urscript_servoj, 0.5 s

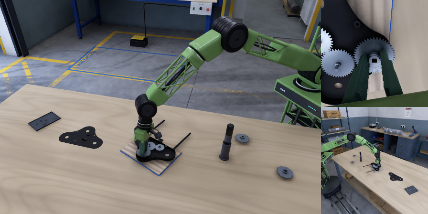R joints 3 62 69 13 42 36, 1100 -17 37, 14 14 -98, 74 65 20, 21. Torso joints 640. Base. Camera 1397 792 923, -35 -73 -59, -90 43 0
servoj([0.0517, 1.0829, 1.2094, 0.2274, 0.7265, 0.6332])
rq_move(203)
set_torso([0.640])
set_base([0.000, 0.000, 0.0000])

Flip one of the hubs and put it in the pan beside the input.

servoj([0.0523, 1.0874, 1.2128, 0.2283, 0.7187, 0.6284])
rq_move(222)
set_base([0.000, 0.000, 0.0001])
